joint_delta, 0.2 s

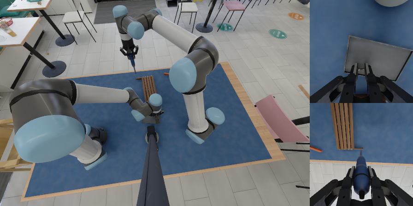R joints 33 32 59 91 90 31, 585 86 280, 0 0 -100, -5 100 0, 30. L joints 60 16 125 141 90 61, 174 -50 30, 0 0 -100, -2 100 0, 16. Camera -99 -8 843, 43 -6 -90, -13 -99 0

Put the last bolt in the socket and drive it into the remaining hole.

R500500499499500500470 L504504494494496556498
